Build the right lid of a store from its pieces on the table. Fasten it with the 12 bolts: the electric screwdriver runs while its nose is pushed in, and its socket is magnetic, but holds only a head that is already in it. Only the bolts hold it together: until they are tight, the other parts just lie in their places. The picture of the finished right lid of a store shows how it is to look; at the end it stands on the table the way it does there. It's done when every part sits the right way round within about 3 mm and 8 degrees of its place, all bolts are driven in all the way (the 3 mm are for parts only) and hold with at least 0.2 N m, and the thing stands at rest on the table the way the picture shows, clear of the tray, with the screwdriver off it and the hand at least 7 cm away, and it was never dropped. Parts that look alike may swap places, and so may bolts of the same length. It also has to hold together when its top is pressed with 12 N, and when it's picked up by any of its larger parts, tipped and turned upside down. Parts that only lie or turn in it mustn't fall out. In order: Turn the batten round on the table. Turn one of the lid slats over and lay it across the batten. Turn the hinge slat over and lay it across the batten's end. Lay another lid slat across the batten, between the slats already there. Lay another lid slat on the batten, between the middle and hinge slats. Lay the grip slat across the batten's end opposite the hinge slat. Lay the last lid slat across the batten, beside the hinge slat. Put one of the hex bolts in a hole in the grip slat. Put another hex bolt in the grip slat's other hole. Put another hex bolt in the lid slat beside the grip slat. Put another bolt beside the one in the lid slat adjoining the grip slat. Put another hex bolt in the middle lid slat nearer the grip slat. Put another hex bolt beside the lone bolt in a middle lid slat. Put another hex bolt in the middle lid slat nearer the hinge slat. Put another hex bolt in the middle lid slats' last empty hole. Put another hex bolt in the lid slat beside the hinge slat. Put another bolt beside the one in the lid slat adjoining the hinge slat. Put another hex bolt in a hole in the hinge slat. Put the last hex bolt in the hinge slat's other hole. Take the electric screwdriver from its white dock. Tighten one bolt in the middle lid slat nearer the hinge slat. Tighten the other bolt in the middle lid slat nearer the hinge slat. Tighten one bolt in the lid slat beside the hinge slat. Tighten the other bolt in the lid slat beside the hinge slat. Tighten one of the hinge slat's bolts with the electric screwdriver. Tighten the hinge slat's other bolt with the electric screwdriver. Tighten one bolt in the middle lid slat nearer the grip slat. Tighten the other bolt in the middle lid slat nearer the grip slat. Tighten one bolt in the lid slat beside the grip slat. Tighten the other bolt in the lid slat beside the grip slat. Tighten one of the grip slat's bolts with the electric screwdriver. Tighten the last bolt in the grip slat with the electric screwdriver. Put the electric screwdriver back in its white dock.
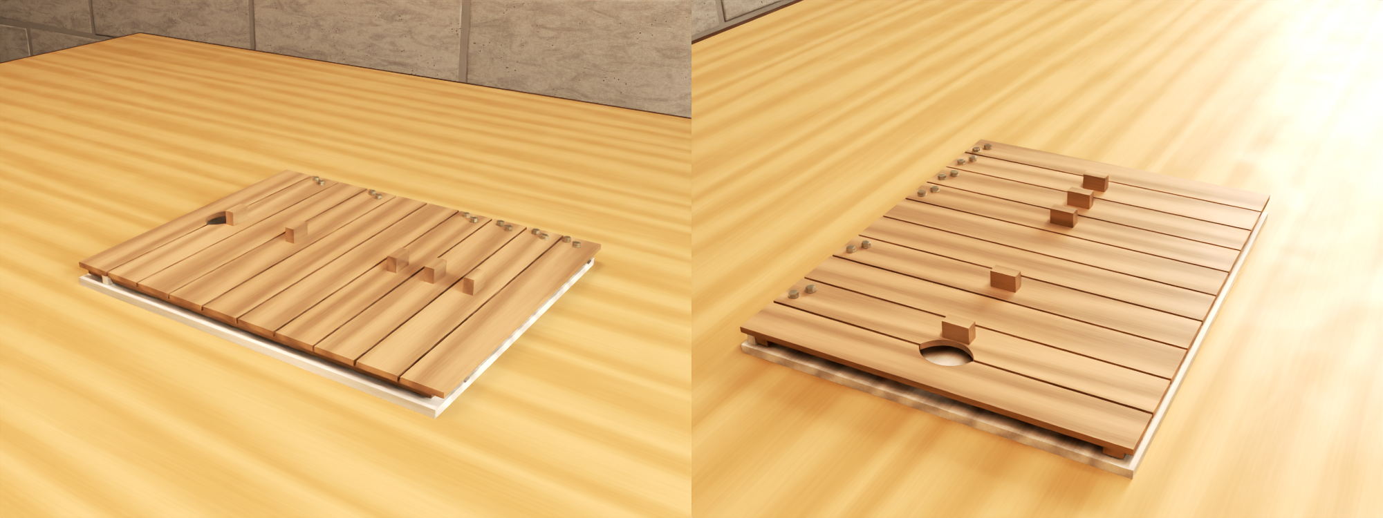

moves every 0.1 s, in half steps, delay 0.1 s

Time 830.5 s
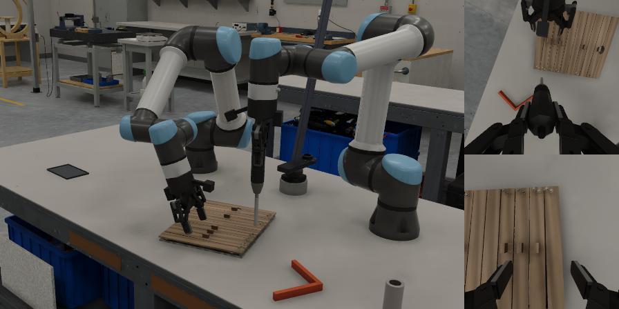C517 R482660604534594492461506408085 L520606594500600498528502596035

L453532552501520502500
L470534536501514502500
L483534518
L492530506500502500500
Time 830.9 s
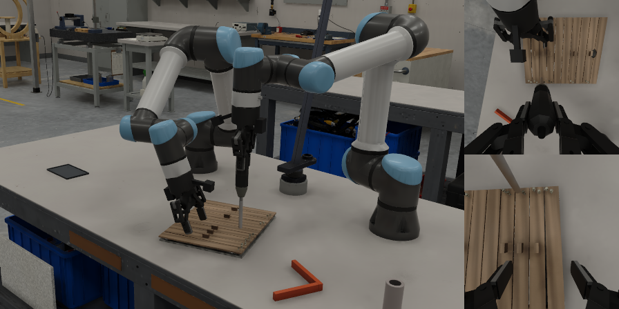C517 R482660604534594492461506408085 L512614602499600499538501592035

L499520502
L502510499
hold
hold
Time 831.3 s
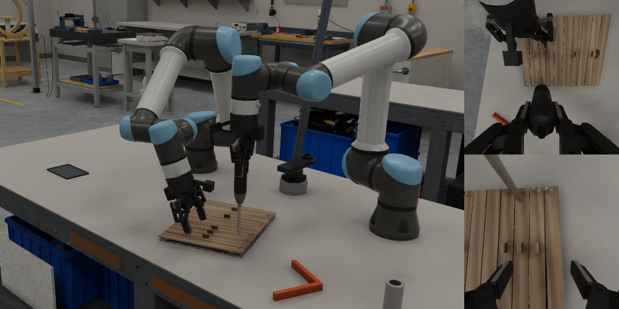C517 R482660604534594492461506408085 L512617602499600499538501592035

hold
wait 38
R500508500
R500518500500498500500
R500528500
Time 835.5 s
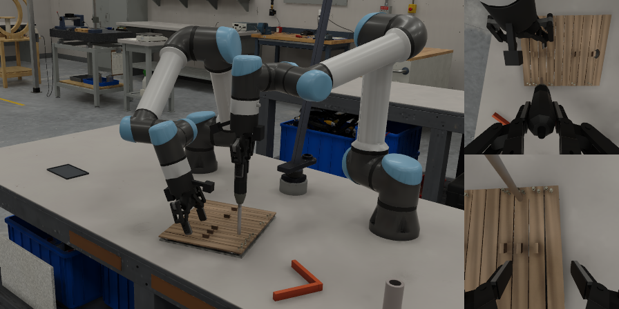C517 R482661604534594492461506408085 L513617602499600499538501592035

R500530500
R499526502
R499516502
R501510504
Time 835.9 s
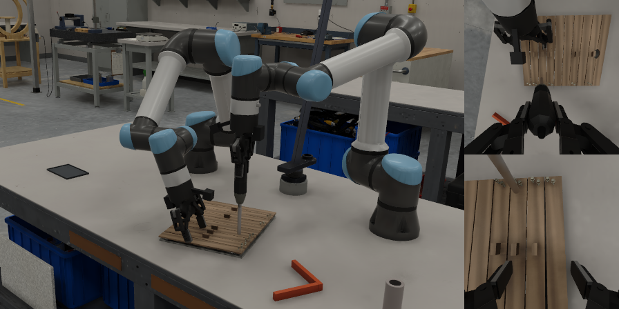C517 R482667604534594492462506408085 L513617602499600499538501592035

R503504505
R503500505
R503500505
R501500504
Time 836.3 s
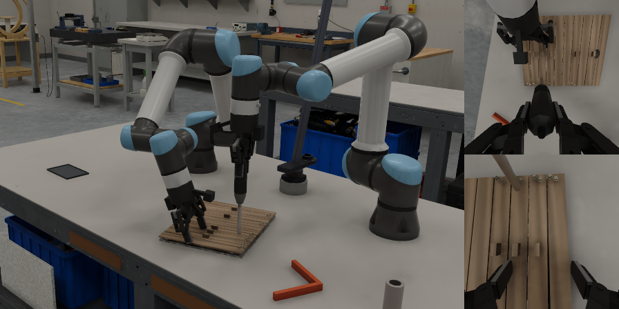C517 R482667605534594492462506408085 L513617602499600499538501592035

hold
hold
hold
hold
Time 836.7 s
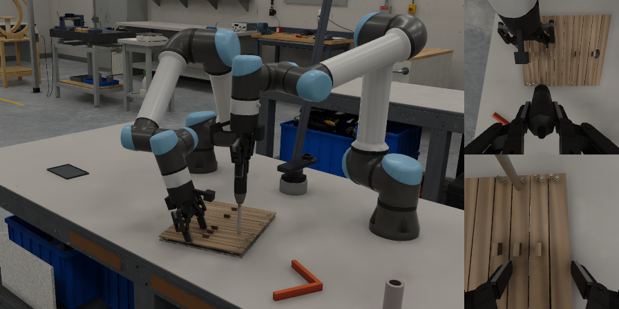C517 R482667605534594492462506408085 L513617602499600499538501592035

hold
hold
hold
hold
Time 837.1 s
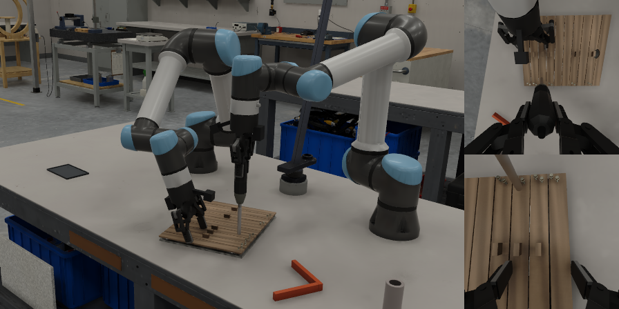C517 R482667605534594492462506408085 L513617602499600499538501592035

hold
hold
hold
hold
hold
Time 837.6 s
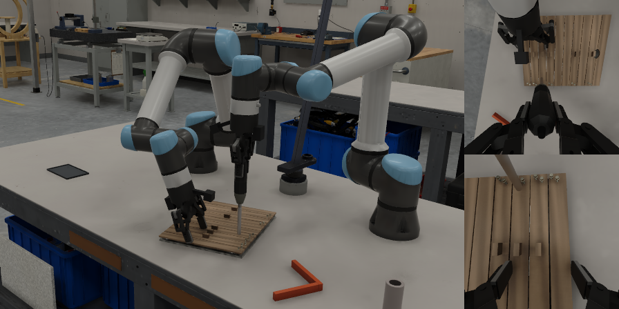C517 R482667605534594492462506408085 L513617602499600499538501592035

hold
hold
hold
hold
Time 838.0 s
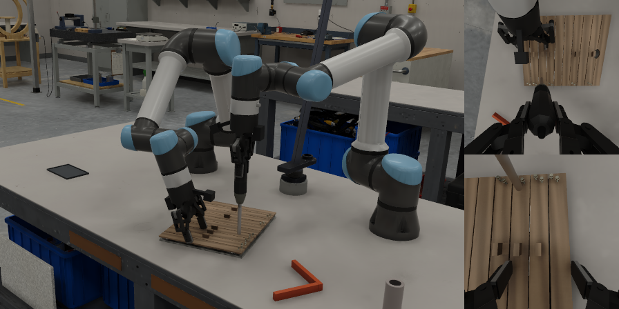C517 R482667605534594492462506408085 L513617602499600499538501592035

hold
hold
hold
hold
hold
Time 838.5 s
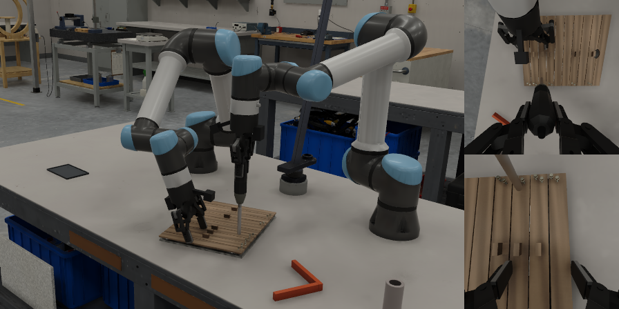C517 R482667605534594492462506408085 L513617602499600499538501592035

hold
hold
hold
hold
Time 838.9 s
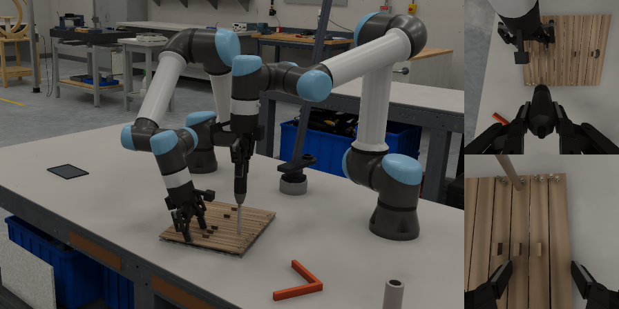C517 R482667605534594492462506408085 L513617602499600499538501592035

hold
hold
hold
hold
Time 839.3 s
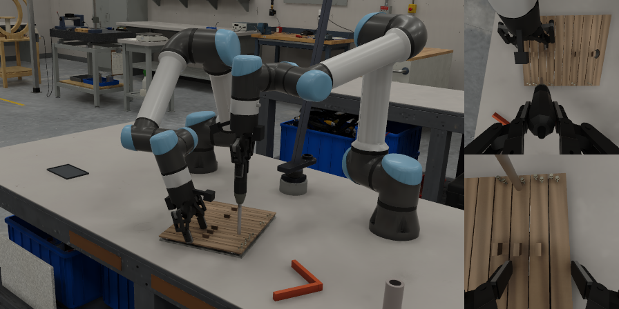C517 R482667605534594492462506408085 L513617602499600499538501592035

hold
hold
hold
hold
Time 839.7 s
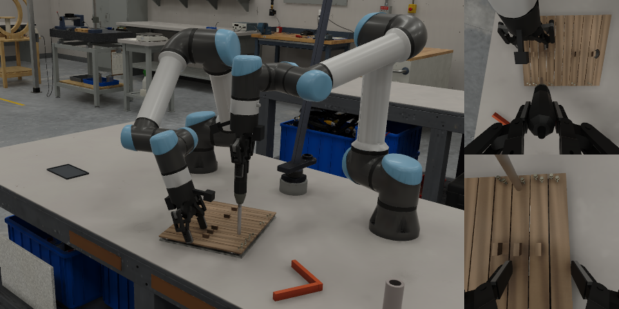C517 R482667605534594492462506408085 L513617602499600499538501592035

hold
hold
hold
hold
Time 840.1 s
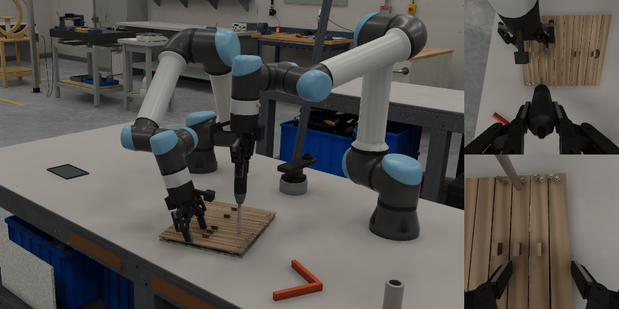C517 R482667605534594492462506408085 L513617602499600499538501592035

hold
L502498501
L506500500
L509500498
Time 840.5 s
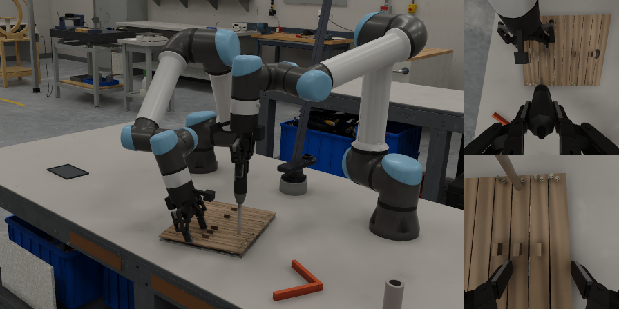C517 R482667605534594492462506408085 L513617602499600499538501592035

L511500499
L510498501
L510498501
L511500499
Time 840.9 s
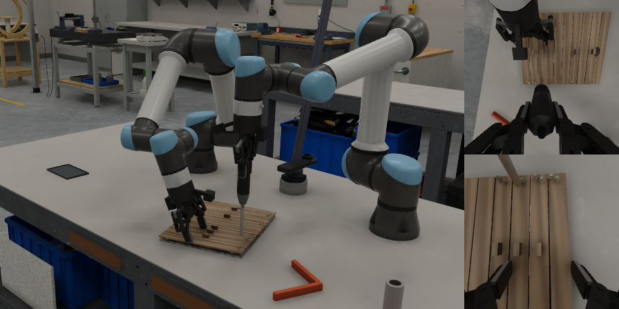C517 R482667605534594492462506408085 L515617602499600499538501592035

L513500499
L513498499
L511498499
L511500499
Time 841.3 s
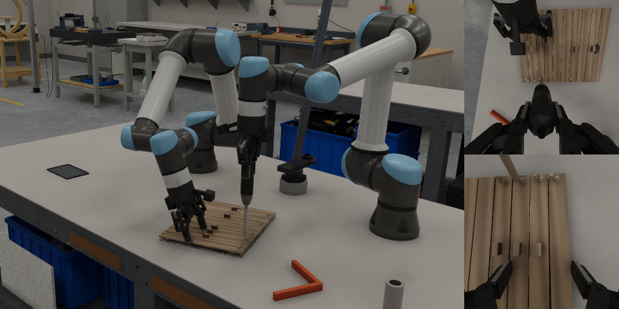C517 R482667605534594492462506408085 L517617602499600499538501592035

L511500499
L508500500
L504502501
hold
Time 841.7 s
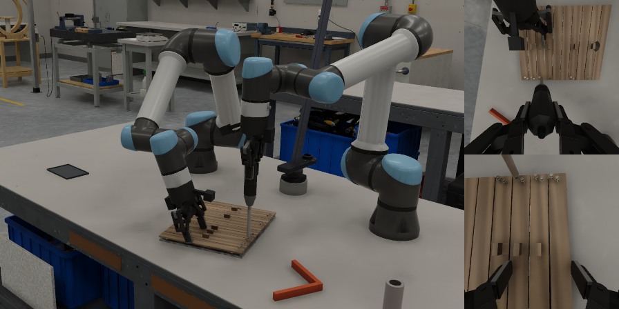C517 R482667605534594492462506408085 L520618602499600499538501592035

L500500500
L500500500
L500502500
hold
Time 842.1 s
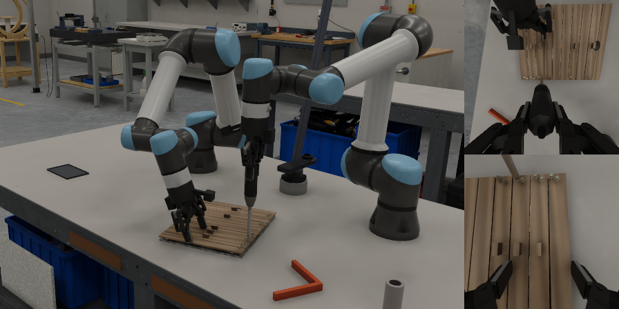C517 R482667605534594492462506408085 L520619602499600499538501592035

L500500500
L500498500
hold
hold
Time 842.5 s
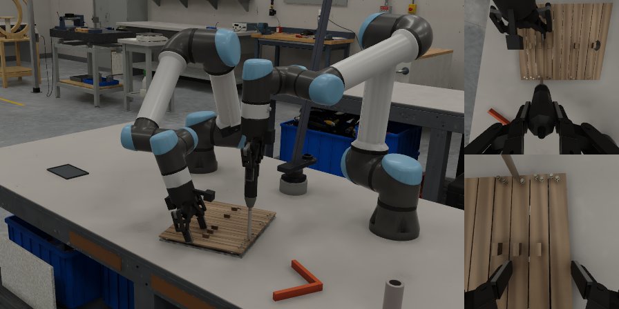C517 R482667605534594492462506408085 L520619602500600499538501592035

hold
hold
hold
hold
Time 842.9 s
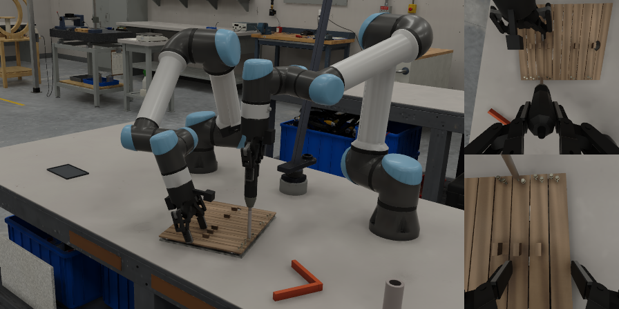C517 R482667605534594492462506408085 L520619602499600499538501592035

hold
hold
hold
L501498498501500502500
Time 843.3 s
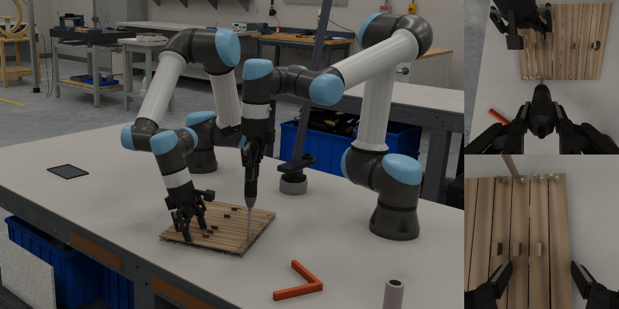C517 R482667605534594492462506408085 L520619602499600499538501592035

hold
L499500496
hold
L504498499
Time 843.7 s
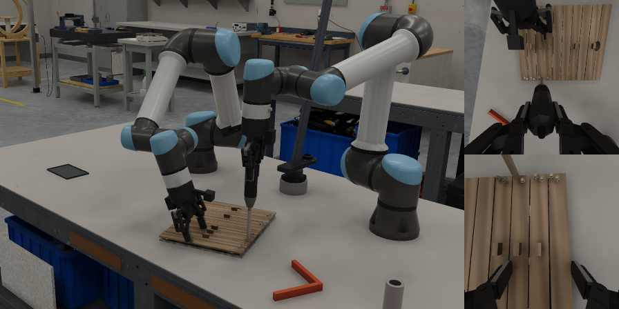C517 R482667605534594492462506408085 L520619601498600500538501592035

L505500503
L501500504
L497498505
L494498500
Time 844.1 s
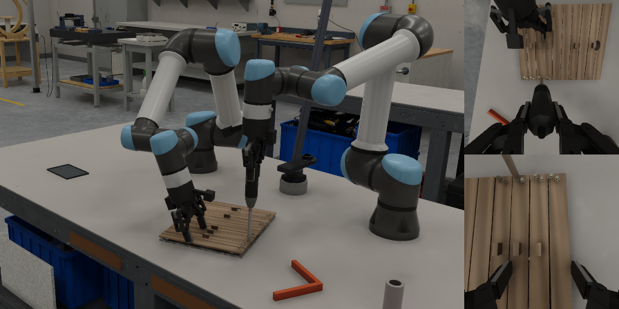C517 R482667605534594492462506408085 L520619602499600499538501592035

hold
L499500496
L503500497
L504502499
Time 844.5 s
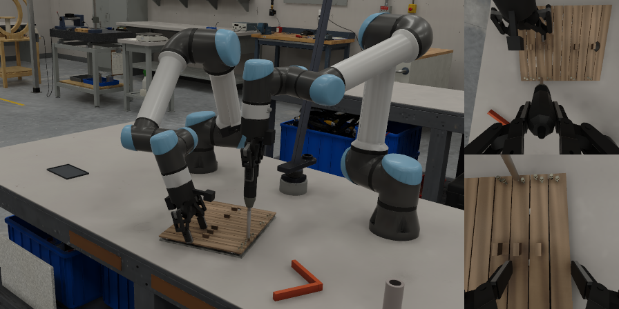C517 R482667605534594492462506408085 L519619601498600500538501592035

L503502503
L499502502
hold
hold
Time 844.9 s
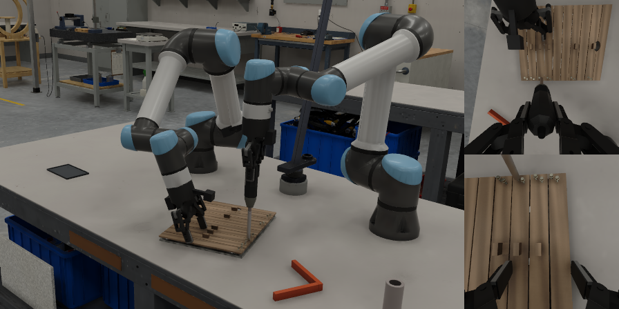C517 R482667605534594492462506408085 L520619602498600499538502592035

L500504500
L500506500
L500508500
L500510500
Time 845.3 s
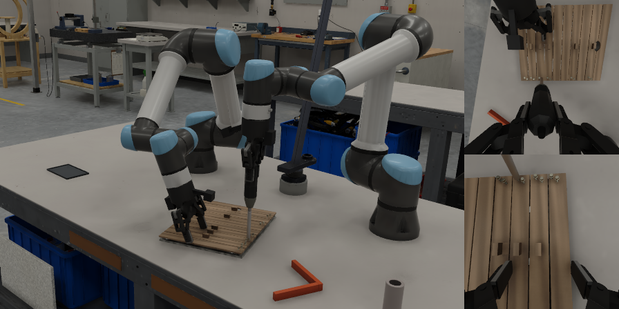C517 R482667605534594492462506408085 L520619602498600499538501592035

L500510500
L500510500
hold
hold
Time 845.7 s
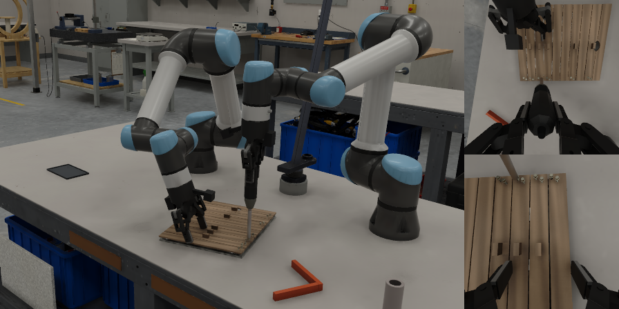C517 R482667605534594492462506408085 L520620602499600500538500592035

L500510500
hold
L500508500
hold
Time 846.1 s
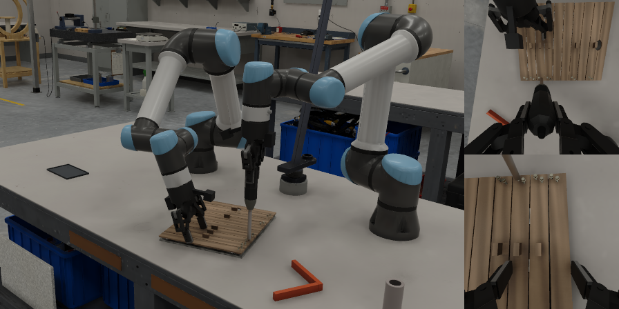C517 R482667605534594492462506408085 L520621602499600499538501592035

L499508502
L499508502
hold
L500508500
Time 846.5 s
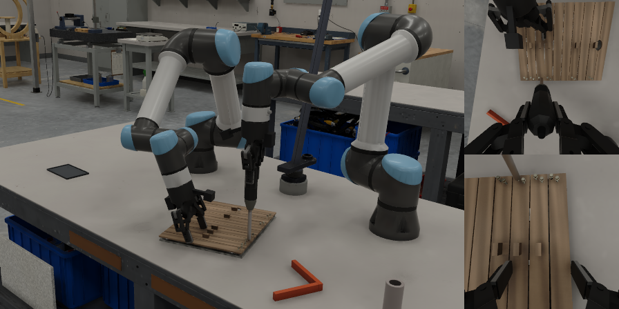C517 R482667605534594492462506408085 L520621602499600499538501592035

hold
L500508500
hold
hold
